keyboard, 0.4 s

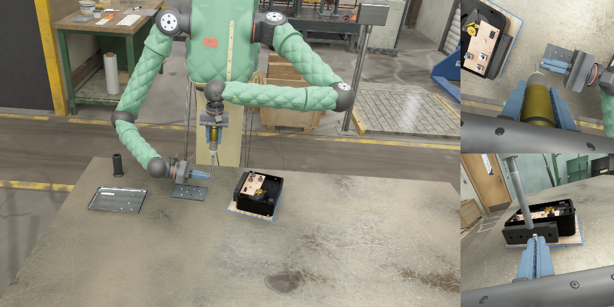R -47 946 1392, 99 12 -5, -5 0 -100, 2. L -24 773 1395, 0 100 0, -100 0 5, 34. Base. Camera 1041, 3 51 86, 100 -5 0

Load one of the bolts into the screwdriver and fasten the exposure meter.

R> d8 w3 z4 L> x33
